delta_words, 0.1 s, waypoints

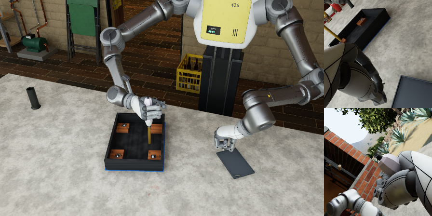R 23 595 824, 100 -5 -1, -1 -3 -100, 0, tips 23 66 114, 22 45 69, 6 44 69, -11 40 64. L 251 785 792, 2 100 0, 91 -2 -41, 0, tips 19 -44 122, 20 -56 123, 7 -47 71, -11 -45 63. Base. Camera 863, 0 59 81, 100 0 0

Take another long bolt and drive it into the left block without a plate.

R right 26 up 94 away 5 tipaway 0t501503497i500506494m500503496r499506492 L left 32 up 8 away 28 tipnear 15 ccw 14 tipleft 6t500496498i500503499m500500500r500501501 B500501500
